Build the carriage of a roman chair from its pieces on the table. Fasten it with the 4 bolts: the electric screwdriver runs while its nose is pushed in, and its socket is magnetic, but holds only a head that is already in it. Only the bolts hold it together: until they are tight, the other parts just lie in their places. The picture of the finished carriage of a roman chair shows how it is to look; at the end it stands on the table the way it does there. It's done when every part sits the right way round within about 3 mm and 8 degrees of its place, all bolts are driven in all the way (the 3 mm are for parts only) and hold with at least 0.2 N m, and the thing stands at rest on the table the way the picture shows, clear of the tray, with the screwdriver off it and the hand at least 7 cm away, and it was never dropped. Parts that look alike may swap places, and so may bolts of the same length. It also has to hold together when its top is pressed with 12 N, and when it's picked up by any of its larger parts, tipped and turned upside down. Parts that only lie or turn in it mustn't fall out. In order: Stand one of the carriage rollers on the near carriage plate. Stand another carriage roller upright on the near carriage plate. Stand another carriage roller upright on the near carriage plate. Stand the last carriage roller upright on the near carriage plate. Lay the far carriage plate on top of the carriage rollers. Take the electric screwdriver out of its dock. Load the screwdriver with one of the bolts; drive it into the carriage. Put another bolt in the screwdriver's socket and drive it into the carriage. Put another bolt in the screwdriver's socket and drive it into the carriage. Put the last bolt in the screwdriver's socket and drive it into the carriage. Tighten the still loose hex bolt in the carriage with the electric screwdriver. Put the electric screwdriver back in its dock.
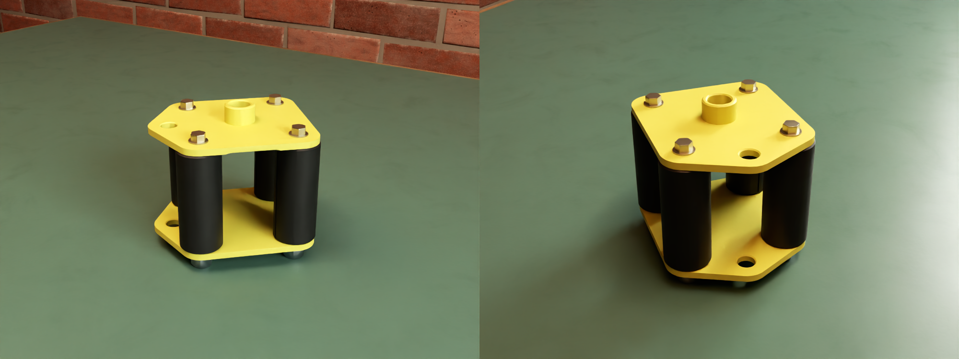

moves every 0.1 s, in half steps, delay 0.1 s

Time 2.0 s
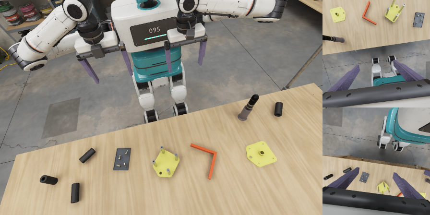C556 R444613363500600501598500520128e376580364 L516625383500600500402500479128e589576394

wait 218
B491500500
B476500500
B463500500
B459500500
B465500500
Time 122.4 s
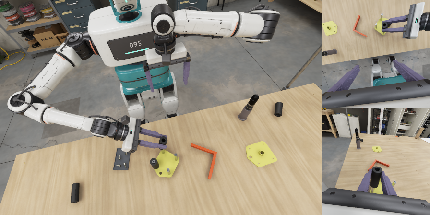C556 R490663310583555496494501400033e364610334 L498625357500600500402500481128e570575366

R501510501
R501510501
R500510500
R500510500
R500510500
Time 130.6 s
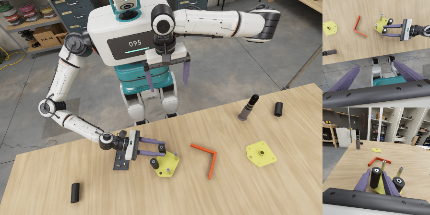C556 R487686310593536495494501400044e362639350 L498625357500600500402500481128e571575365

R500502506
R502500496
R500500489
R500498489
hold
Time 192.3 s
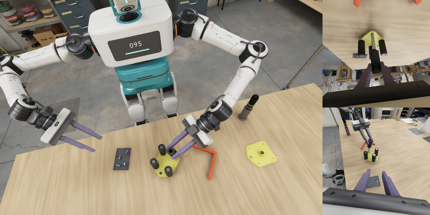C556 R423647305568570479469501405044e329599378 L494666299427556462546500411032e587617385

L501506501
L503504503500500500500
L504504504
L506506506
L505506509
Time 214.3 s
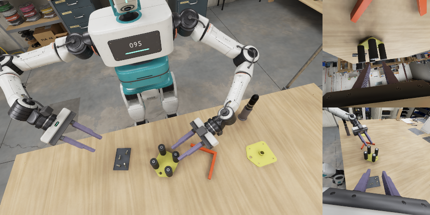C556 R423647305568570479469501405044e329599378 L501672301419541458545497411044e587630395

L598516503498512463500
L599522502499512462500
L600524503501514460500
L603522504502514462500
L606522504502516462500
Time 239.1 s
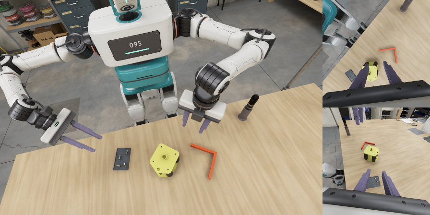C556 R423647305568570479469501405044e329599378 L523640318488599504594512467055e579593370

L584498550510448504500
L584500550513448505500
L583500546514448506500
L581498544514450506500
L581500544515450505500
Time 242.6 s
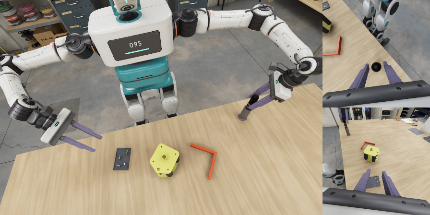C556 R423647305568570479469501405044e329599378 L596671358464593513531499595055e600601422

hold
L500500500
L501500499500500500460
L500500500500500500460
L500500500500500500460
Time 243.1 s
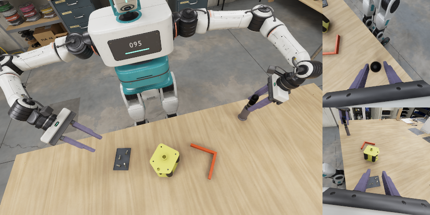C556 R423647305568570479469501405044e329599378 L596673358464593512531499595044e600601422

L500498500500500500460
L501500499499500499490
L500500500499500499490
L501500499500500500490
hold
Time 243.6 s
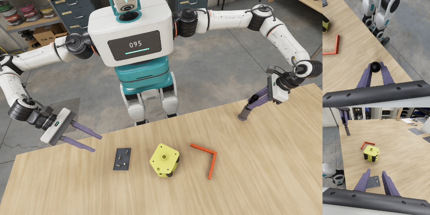C556 R423647305568570479469501405044e329599378 L596673359465593512531499595029e600601422

hold
hold
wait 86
R500502500501500501467 L500498500
R501522499504500510500 L499480499
R502546496507500521500 L499458499
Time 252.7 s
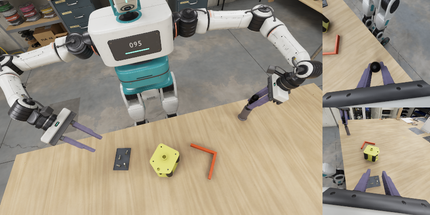C556 R423649305566572480469501405044e330600376 L596671358465593512531499595029e600600422

R500566492508500531500 L500442500
R502578487511500537500e535540430 L501438501
R502580484511500537500 L500436503
R499574484509498536500 L499436501
R499572487509498536500 L494434497499504501500
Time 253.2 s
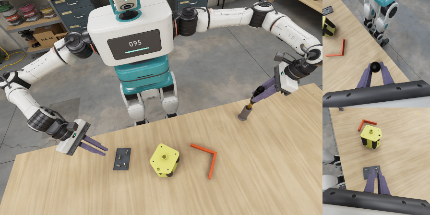C556 R423669301540591489470501404011e339611359 L596655359465593512531499595029e600597423

R500570486509500536500 L486434491496510501500
R502572487511500537500e562528435 L466450482486528503500
R500574489511498540500 L445468472477546502500e500496492
R499566490508498534500 L436480468474556502500
R499552493507500527500 L433486465473558504500
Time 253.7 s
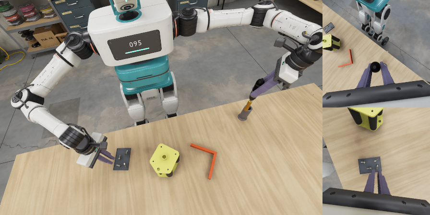C556 R423686298510599498471501404011e353617344 L587643354467594509554511583029e600597421

R500532497504500516500 L433492465473558504500
L433492465472558502500
L433492465473558501500
L434492463475558499500e498494469
Re499504499 L433492462475558499500
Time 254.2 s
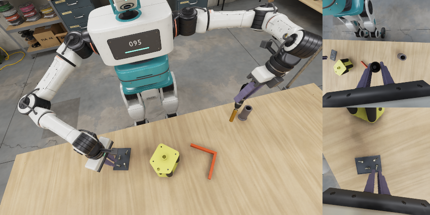C556 R423692298501600501471501404011e361619339 L567641343469595503591528530029e599596413

L433492462473558498500e495496463
Re499504499 L433490465475558497500
R499498499500500500500 L434486463475558497500e492490457
Re500508500 L434492463477558497500
R501498499 L431488460475560497500e487490452
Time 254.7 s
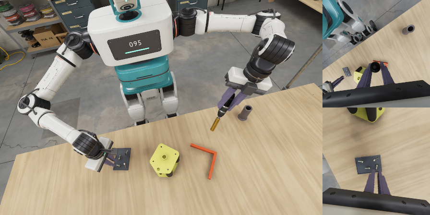C556 R423692297501600500471501404011e361620339 L548639333472596497592526470029e597596401

L431492463476560495500
L431488463475558494500
L431494466476558492500
L433492465476558492500
L434492463479558492500
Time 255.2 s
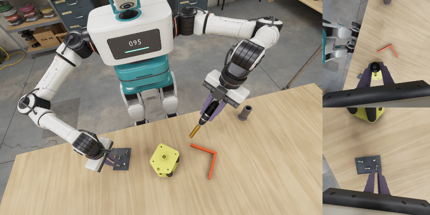C556 R423692298500600501471501404011e361619339 L529637323475596490561508421029e591596386

L434492463478560491500e467492446
L434492463478560491500
L433492465479558490500
L431492463478558488500
L433490462478560488500
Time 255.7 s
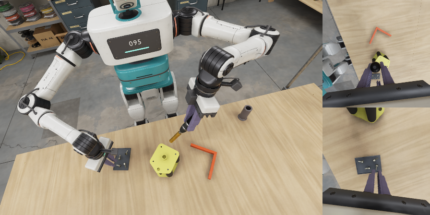C556 R423692298500600501471501404011e361619339 L510635314477596484509486401029e580594370

L434490463479560487500
L434490466479558487500
L436492465480558485500
L437492463480556485500
L447492471483548488500
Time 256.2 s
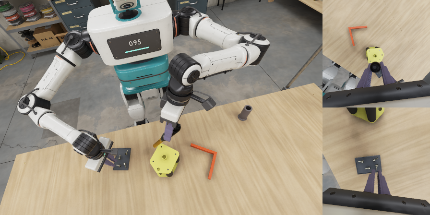C556 R423692298500600501471501404011e361619339 L492633304480596479453471417029e565591358

L461494479487536490500
L479496490493520496500
hold
hold
L500498500500500500500
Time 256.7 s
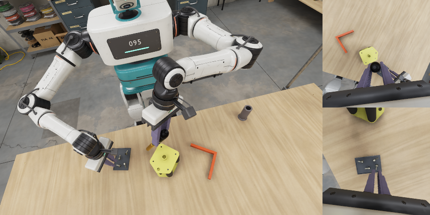C556 R423692298500600501471501404011e361619339 L486633301480595476438469428029e561590355

L500498500
hold
hold
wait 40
R500502500
R499518501
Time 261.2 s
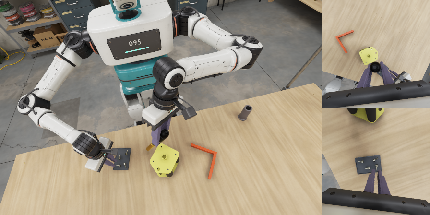C556 R423692298501600501471501404011e361619339 L486633301480595476438469428029e561590355

R499538501
R500544503
R501536501
R503526500
R501518499
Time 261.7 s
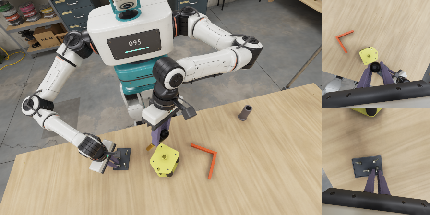C556 R423701298500600501471501404011e362623340 L486633301480595476438469428029e561590355

R504510499
R507508499
R507512499
R507518499500498497490
hold
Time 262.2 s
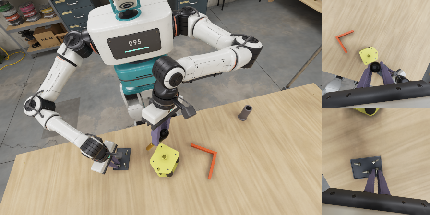C556 R423702298499600501471500404010e363624339 L486632301480595476438469428029e561590355

hold
R507520504
hold
hold
hold
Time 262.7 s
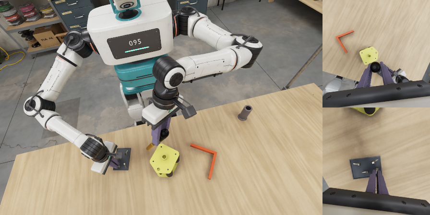C556 R423703297500600500471500404005e363624340 L486632301480595476438469428029e561590355

hold
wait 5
R508512506
R510492504
R515470505502498493500
R525452503500498483500
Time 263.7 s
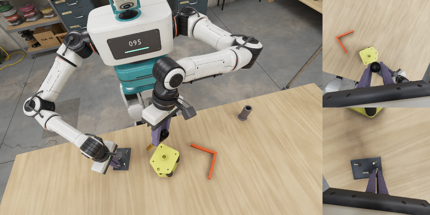C556 R425701297501600500472501404005e363623339 L487633301480595476438469428029e561590355

R538448502499496470500
R549458505498492460500
R559464507495492455500
R569460508494492448500
R573456507494490442500
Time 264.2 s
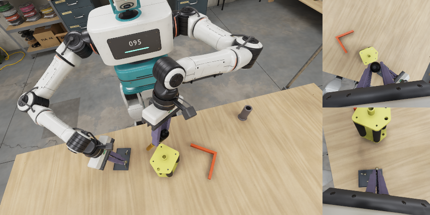C556 R440688299539592498480506402005e354622346 L487632301480595476438469428029e561590355

R573454507491490442500
R571454507491492445500
R561458505491494450500
R555460505491496453500
R561458508491496450500
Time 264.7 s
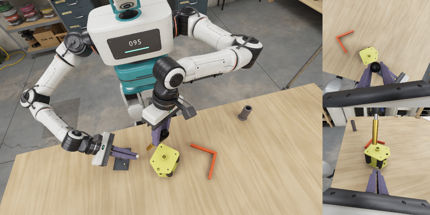C556 R456677300575566496489506401005e350626353 L487632301480595476438469428029e561590355

R563456508491494450500
R552462508491496459500
R534472506494498470500
R517486503496500484500
hold
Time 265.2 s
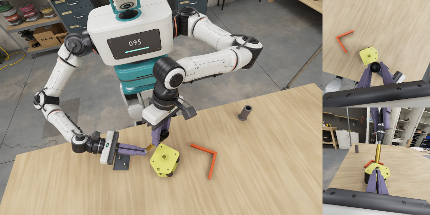C556 R469667301594534494493501400005e353638359 L486633301480595476438469428029e561590355

hold
R499500501
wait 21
R501496501
R504492502
R506488503
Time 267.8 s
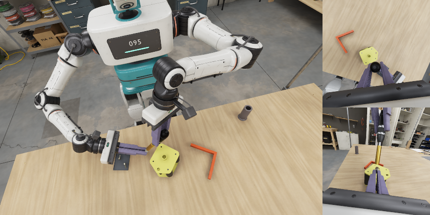C556 R470666302594534494493501400005e352637359 L486633301480595476438469428029e561590355

R507486502
R506488500
R504490502
R506490500
R506488500
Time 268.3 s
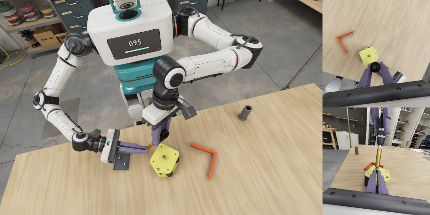C556 R471664302594534494493501400005e352636358 L487632301480595476438469428029e561590355

R507488499
R507488499
R508488500
R510490502
R511490500
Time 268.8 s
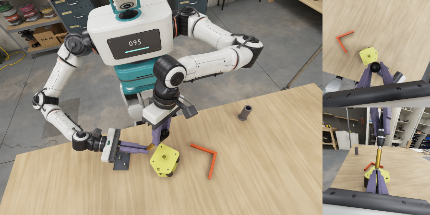C556 R472663302593535494493501400005e353636357 L487631301480595476438469428029e561590355

hold
R508492500499500499500
R508492500500500506500
R506490500501500513500
R501488501501500516500
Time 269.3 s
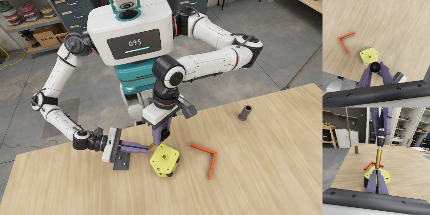C556 R473663302591541494493501400005e353633354 L488632301482595476438470428029e561590355

R501488501500500514500
R504488502501498513500
R504490502500498511500
R504490502500500508500
R503492500
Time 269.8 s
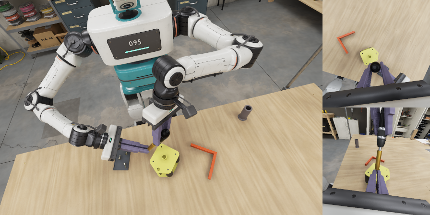C556 R472662302584554495493501400005e354627349 L487632301481595477438470428029e561590355

R503492500500500500500e500492494
R504494502500500497500
R506496500499500493500
R506496500499500490500
hold
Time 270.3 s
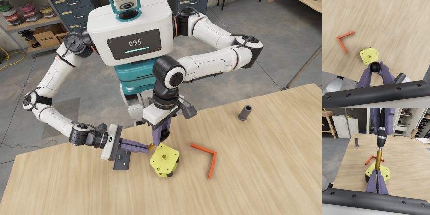C556 R472662302585553495493501400005e353627349 L487632301481595476438470428029e561590355

R503496500
hold
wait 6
R504496502500500497516
R501498501
hold
